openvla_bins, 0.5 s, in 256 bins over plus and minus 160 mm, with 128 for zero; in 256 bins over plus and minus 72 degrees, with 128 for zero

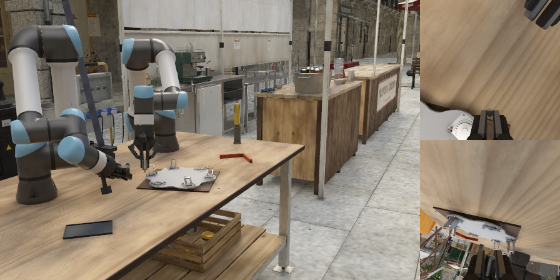R -304 128 1510, 43 36 83, -90 21 37, 12. L -253 90 1640, 1 100 4, -100 2 -8, 6. Camera 576, -2 -97 -23

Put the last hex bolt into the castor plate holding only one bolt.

110 98 90 75 95 110 36 143 112 208 132 70 115 0
